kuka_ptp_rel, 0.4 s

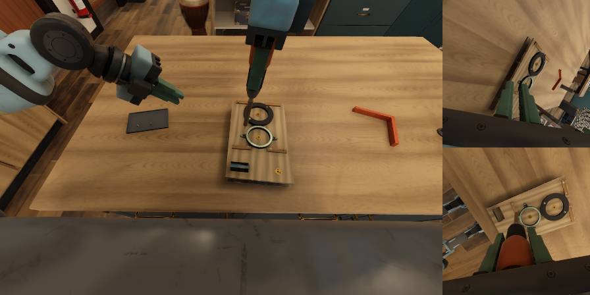R joints 141 23 -82 97 -70 101 3, 468 -61 277, 1 3 -100, 97 -26 0, 37. L joints 116 53 -78 113 100 -56 -107, 528 121 172, 22 -65 -73, 21 -70 69, 11. Torso joints 328. Base. Camera 207 1 453, 51 1 -86, 1 -100 0

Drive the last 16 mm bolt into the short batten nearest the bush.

R: PTP_REL {A1 -2.23, A2 5.70, A3 -0.47, A4 5.44, A5 -1.17, A6 -0.87, A7 -0.78}
R: GRIP(0.3)
L: PTP_REL {A1 4.85, A2 2.68, A3 -1.95, A4 10.10, A5 -24.97, A6 -6.39, A7 36.46}
SET_torso({t1 7.0})
